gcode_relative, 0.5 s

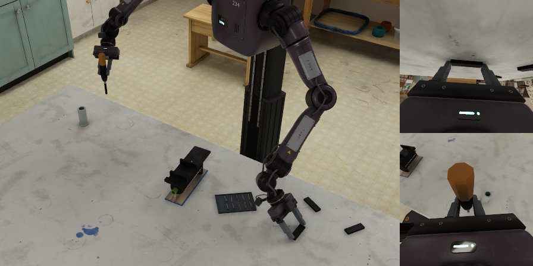R 465 -471 239, 54 54 -64, 71 -71 0, 28. L 300 592 17, -16 69 -71, -97 -22 -1, 74. Base. Camera 1302 1258 1332, -50 -62 -61, -78 62 1

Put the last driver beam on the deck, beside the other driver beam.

T1 G91 G1 X0.0 Y0.0 Z0.0 A0.0 B0.0 C0.0 S0.4
T2 G91 G1 X1.9 Y-9.5 Z23.7 A-1.4 B2.9 C-4.0 S63.7
